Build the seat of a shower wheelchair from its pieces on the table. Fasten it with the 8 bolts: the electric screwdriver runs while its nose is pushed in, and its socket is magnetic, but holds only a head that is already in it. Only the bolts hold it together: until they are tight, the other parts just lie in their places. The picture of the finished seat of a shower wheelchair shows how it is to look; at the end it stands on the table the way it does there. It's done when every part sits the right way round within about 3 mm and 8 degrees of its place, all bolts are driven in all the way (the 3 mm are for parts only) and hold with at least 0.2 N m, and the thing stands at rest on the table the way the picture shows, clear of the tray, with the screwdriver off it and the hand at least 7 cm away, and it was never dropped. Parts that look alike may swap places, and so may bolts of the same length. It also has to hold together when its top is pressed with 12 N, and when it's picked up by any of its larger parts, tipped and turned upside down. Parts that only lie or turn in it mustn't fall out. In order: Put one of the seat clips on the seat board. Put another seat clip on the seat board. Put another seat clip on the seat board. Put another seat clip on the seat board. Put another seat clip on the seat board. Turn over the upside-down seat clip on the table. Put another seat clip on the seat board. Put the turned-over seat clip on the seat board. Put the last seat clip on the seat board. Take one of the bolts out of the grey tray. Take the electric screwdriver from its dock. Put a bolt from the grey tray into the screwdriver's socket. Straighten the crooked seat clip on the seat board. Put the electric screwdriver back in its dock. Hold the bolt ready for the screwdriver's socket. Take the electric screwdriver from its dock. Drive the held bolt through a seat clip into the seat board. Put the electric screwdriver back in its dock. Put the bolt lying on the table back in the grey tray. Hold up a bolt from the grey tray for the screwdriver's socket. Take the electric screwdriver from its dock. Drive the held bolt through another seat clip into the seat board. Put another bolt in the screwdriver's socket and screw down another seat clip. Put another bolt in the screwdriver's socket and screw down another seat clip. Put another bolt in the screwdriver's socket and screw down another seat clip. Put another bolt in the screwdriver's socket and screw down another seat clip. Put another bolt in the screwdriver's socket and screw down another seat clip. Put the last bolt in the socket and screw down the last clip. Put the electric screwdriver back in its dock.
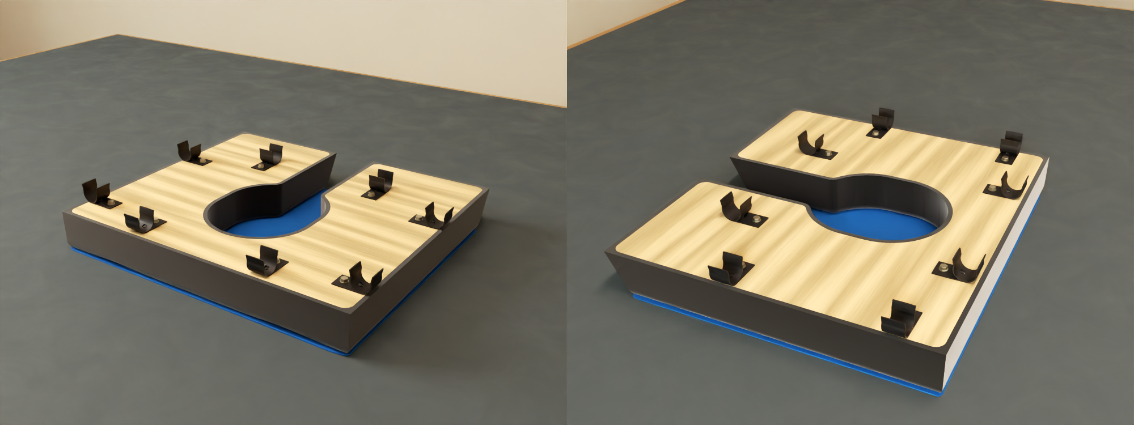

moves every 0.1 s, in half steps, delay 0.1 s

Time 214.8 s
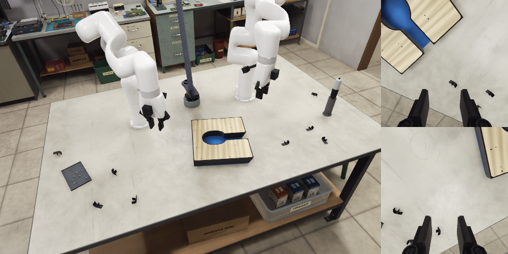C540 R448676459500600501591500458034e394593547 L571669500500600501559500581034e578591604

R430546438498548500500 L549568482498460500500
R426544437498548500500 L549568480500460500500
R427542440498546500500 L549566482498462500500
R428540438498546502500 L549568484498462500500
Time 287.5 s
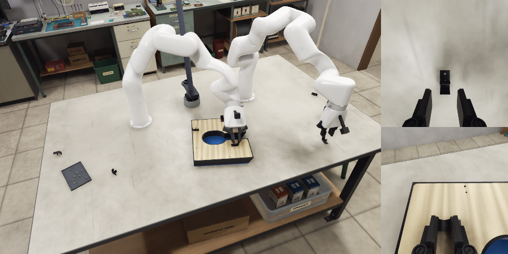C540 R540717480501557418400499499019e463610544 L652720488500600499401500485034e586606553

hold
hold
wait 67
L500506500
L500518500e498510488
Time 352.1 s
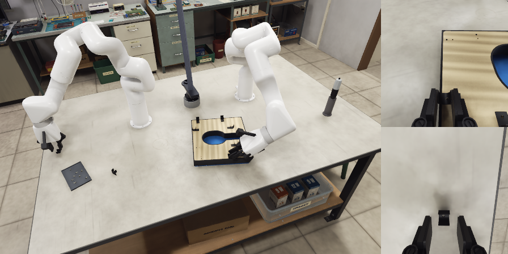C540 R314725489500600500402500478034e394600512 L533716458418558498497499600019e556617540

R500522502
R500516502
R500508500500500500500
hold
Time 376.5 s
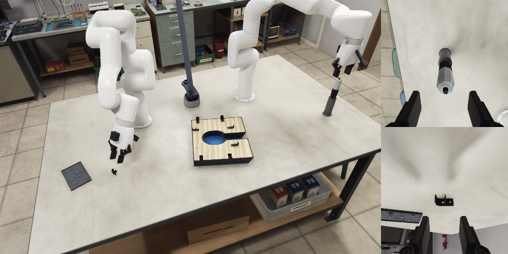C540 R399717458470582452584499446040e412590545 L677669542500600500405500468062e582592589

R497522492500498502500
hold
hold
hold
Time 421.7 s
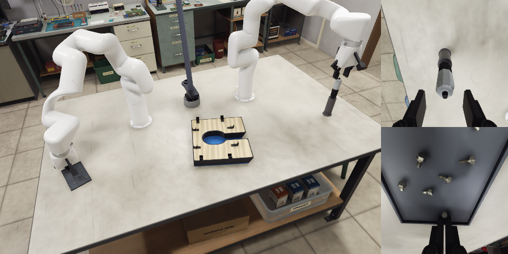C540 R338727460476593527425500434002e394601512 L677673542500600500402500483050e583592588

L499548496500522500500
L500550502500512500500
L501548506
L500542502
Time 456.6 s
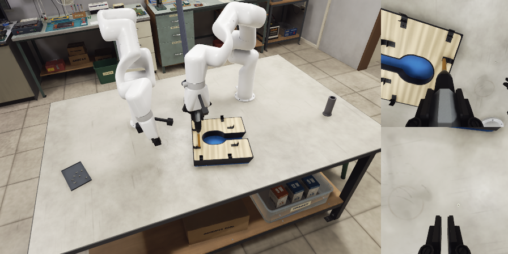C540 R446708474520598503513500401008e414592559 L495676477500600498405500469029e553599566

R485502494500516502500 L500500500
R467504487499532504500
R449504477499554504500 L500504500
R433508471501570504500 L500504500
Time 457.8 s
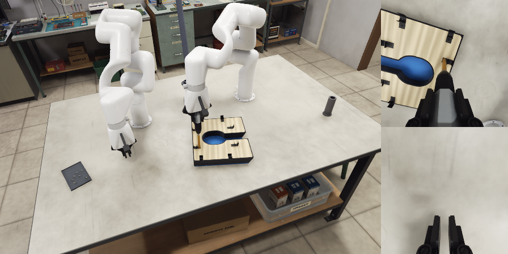C540 R408712458503600492404501472011e420591548 L495678476500600498405500469029e553599565

R420504467506582503500
R414504466508586501500 L500504500
R418506467508586499500
R416506466506586499500 L500504502
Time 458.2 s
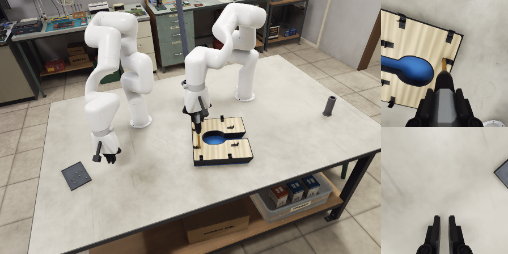C540 R389713451499600497407500538011e414591536 L495678476500600498405500469029e553599565

R417508469504586499500
R417508469505586497500
R421512471505584497500
R421514469505584497500
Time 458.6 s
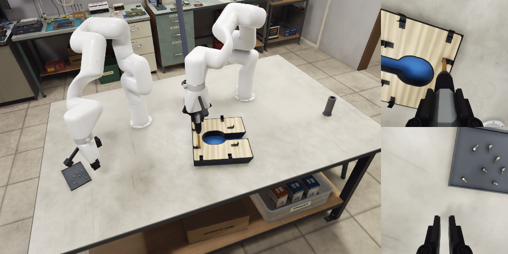C540 R373715445501600501445500584011e404593526 L495678476500600498405500469029e553599566

R422518467503586494500
R426522466501582494500
R437532471501572494500
R451536477501556496500e458526464
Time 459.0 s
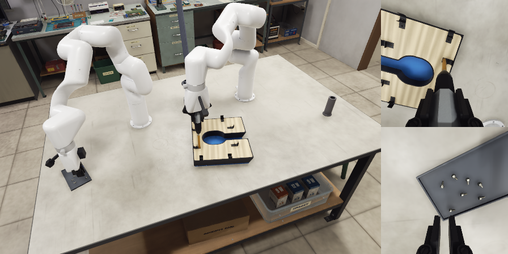C540 R359720438506600501498499600011e395598516 L495678476500600498405500469029e553599566

R473534488500530500500
R491526495
L500506500
R500504502
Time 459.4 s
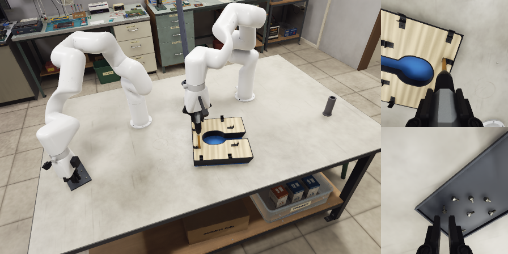C540 R356725437505600501506499600011e391601513 L495678476500600498405500469029e553599566

hold
L500506502
hold
hold
hold
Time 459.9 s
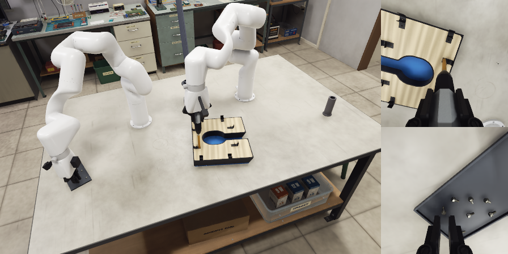C540 R357725437505600500505499600011e391601513 L495679476500600498405500469029e553599566

L500506500
hold
hold
L500506502
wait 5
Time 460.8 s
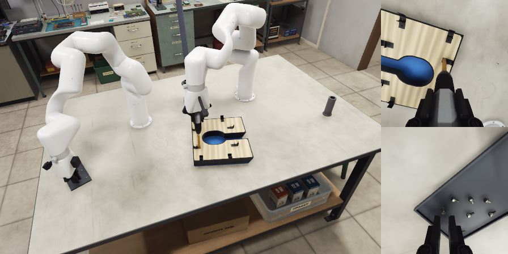C540 R357725437505600500505499600011e391601513 L495679476500600498405500469029e553599565

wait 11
L500502500
L500500502
L500498502
hold
hold
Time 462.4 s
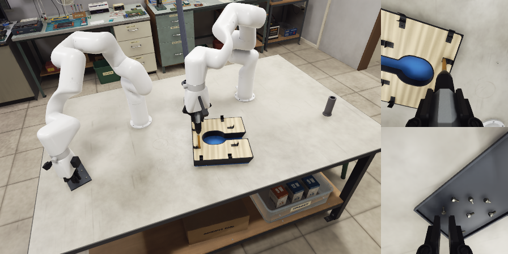C540 R357725437505600500505499600011e391601513 L495678477500600498405500469029e553599566

L500500500
L500504500
L500508500
L500512500
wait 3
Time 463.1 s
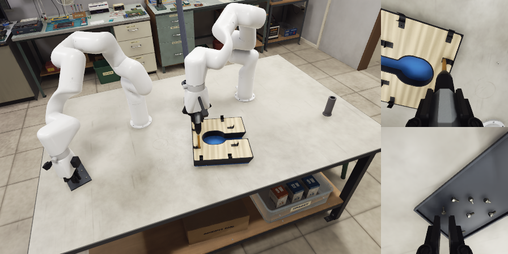C540 R357725437505600500505499600011e391601513 L495679476500600498405499469029e553599566

L502510502
hold
hold
hold
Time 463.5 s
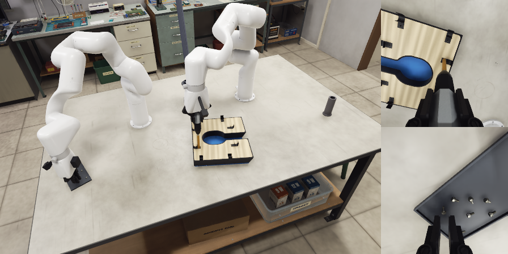C540 R357725437505600500505499600011e391601513 L495679476500600498405499469029e553599566

hold
hold
hold
hold
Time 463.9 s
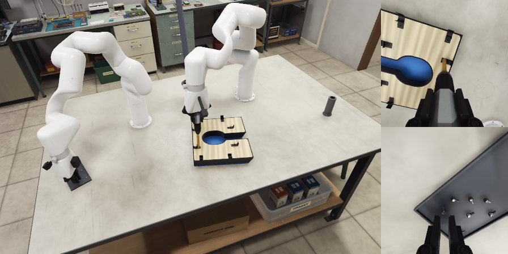C540 R357725437505600500505499600011e391601513 L495679476500600498405499469029e553599566

hold
hold
hold
hold
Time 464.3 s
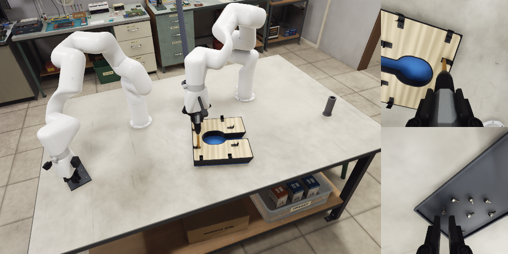C540 R357725437505600500505499600011e391601513 L495679476500600498405499469029e553599566

hold
hold
hold
hold
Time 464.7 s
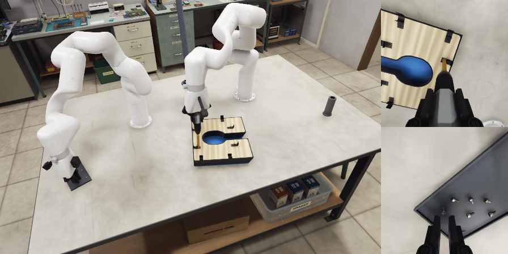C540 R357725437505600500505499600011e391601513 L495679476500600498405499469029e553599566

hold
hold
hold
hold
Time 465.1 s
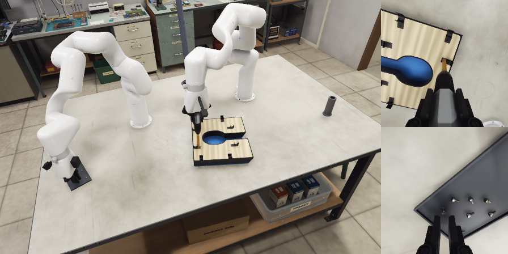C540 R357725437505600500505499600011e391601513 L494679476500600498405499469029e553599566

L502506502
L502504502
L502502502
hold
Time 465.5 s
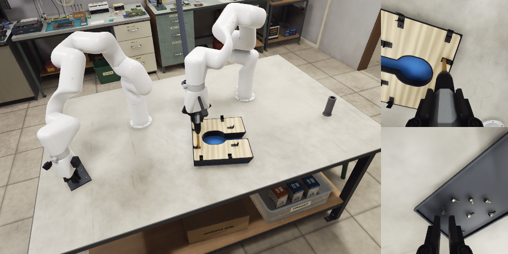C540 R357725437505600500505499600011e391601513 L495678477500600498405499469029e553599566

L502504502
hold
L504508503
L504512501
L504514501
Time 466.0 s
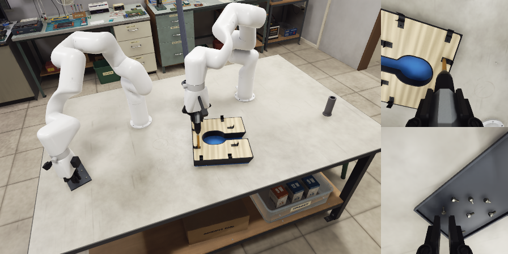C540 R357725437505600500505499600011e391601513 L495679477500600498405499469029e553599566

L502514500
hold
hold
hold
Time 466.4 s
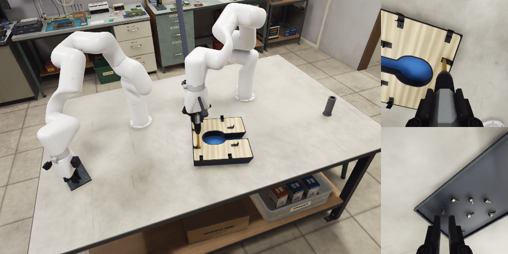C540 R357725437505600500505499600011e391601513 L495679476500600498405499469029e553599566

hold
hold
hold
hold
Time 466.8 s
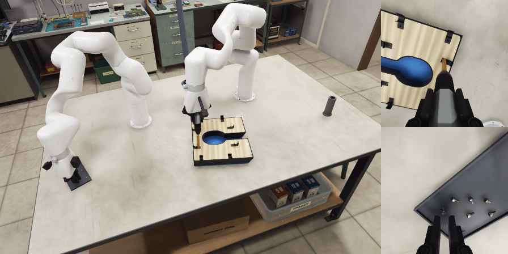C540 R357725437505600500505499600011e391601513 L495679476500600498405499469029e553599566

hold
hold
hold
hold
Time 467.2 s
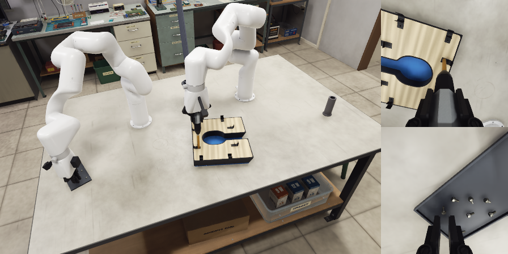C540 R357725437505600500505499600011e391601513 L495679476500600498405499469029e553599566

hold
hold
L504512503
hold
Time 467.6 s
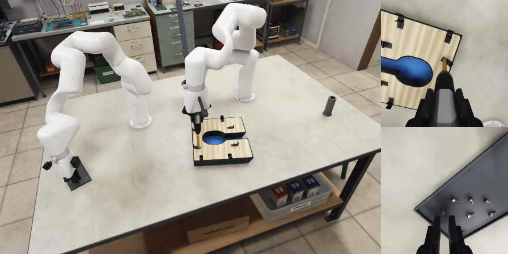C540 R357725437505600500505499600011e391601513 L495679476500600498405499469029e553599566

hold
hold
hold
hold
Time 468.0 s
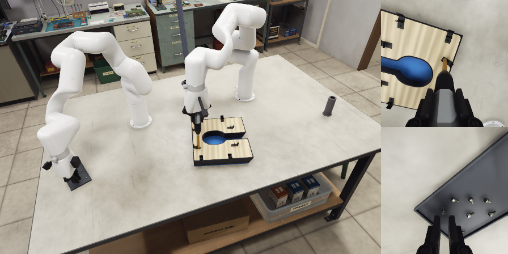C540 R357725437505600500505499600011e391601513 L495679476500600498405499469029e553599566

hold
hold
hold
hold
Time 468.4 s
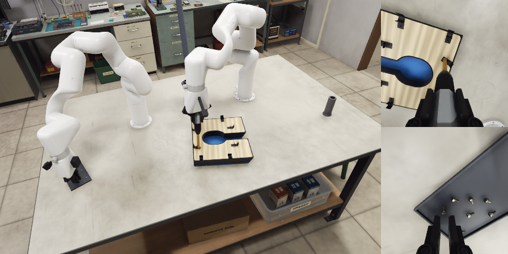C540 R357725437505600500505499600011e391601513 L495679476500600498405499469029e553599566

hold
hold
hold
hold
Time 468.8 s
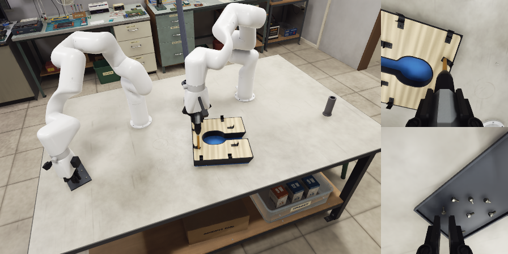C540 R357725437505600500505499600011e391601513 L495679476500600498405499469029e553599566

hold
hold
hold
hold
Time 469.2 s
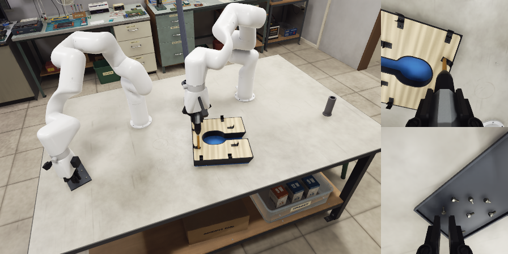C540 R357725437505600500505499600011e391601513 L495679476500600498405499469029e553599566

hold
hold
hold
hold
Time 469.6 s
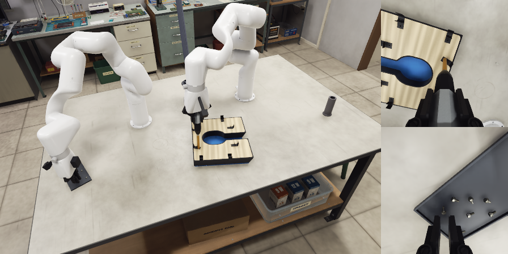C540 R357725437505600500505499600011e391601513 L495679476500600498405499469029e553599566

hold
hold
hold
hold
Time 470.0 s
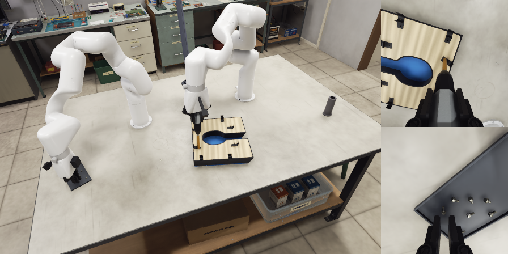C540 R357725437505600500505499600011e391601513 L495679476500600498405499469029e553599566

hold
hold
hold
hold
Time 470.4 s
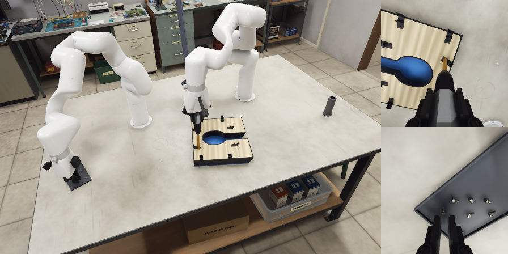C540 R357725437505600500505499600011e391601513 L495679476500600498405499469029e553599566

hold
hold
hold
hold
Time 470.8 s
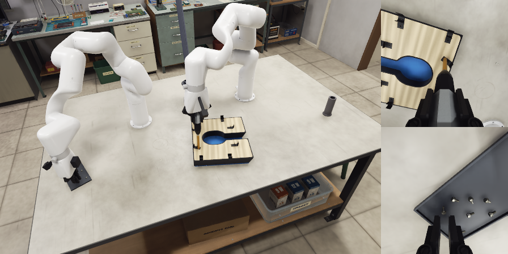C540 R357725437505600500505499600011e391601513 L495679476500600498405499469029e553599566

hold
hold
hold
hold
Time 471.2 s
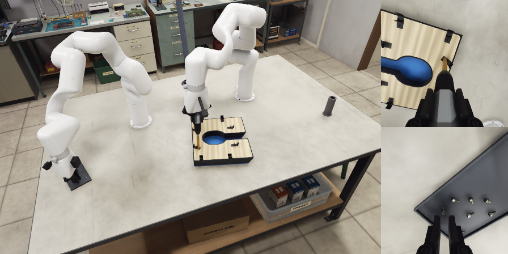C540 R357725437505600500505499600011e391601513 L495679476500600498405499469029e553599566

hold
hold
hold
hold
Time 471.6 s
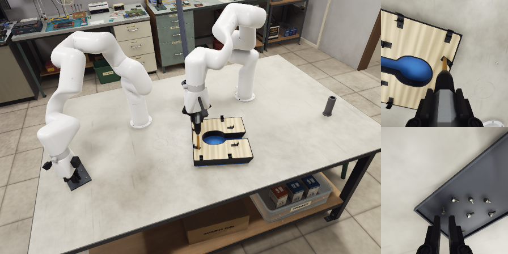C540 R357725437505600500505499600011e391601513 L494679476499600498405499469029e553599566

hold
hold
hold
hold
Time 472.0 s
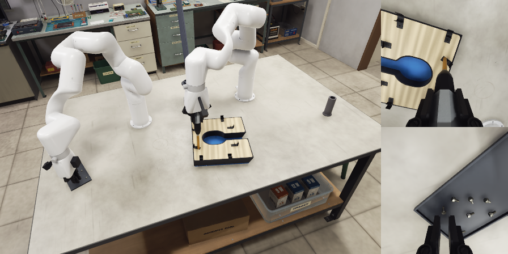C540 R357725437505600500505499600011e391601513 L494679476499600498405499469029e553599566

hold
hold
hold
hold
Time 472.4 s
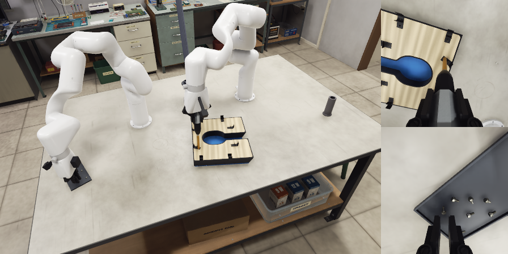C540 R357725437505600500505499600011e391601513 L495679476499600498405499469029e553599566

hold
hold
hold
hold
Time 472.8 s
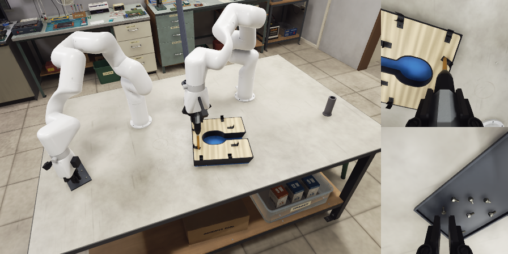C540 R357725437505600500505499600011e391601513 L495679476499600498405499469029e553599566

hold
hold
hold
hold
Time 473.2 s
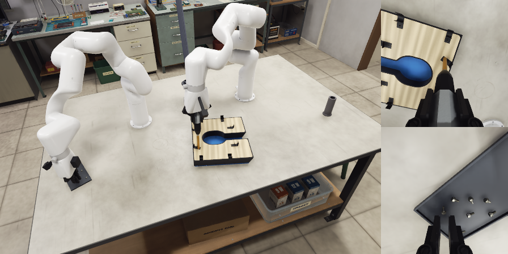C540 R357725437505600500505499600011e391601513 L495679476499600498405499469029e553599566

hold
hold
hold
hold
